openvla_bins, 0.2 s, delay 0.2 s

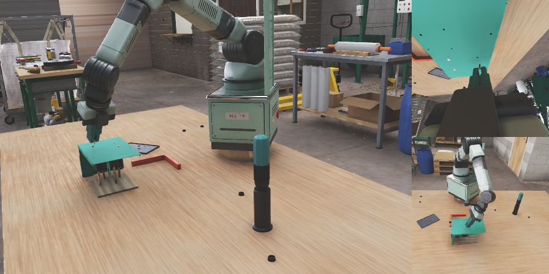R -334 -2 1153, -28 73 62, -76 22 -61, 6. Camera 479, -5 -96 -29

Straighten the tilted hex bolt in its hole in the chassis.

130 127 129 134 154 139 16
